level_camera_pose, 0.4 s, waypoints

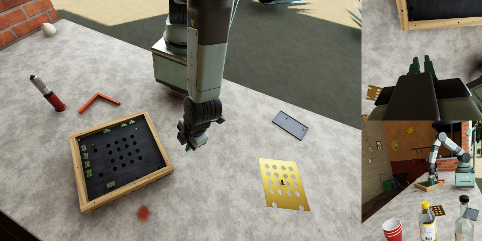R 58 534 245, -6 100 2, -55 -5 83, 16. Camera 644, 5 84 54, 100 -6 0
R514633311494600502445495583016

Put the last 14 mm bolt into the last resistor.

R545633315491600501441494581019
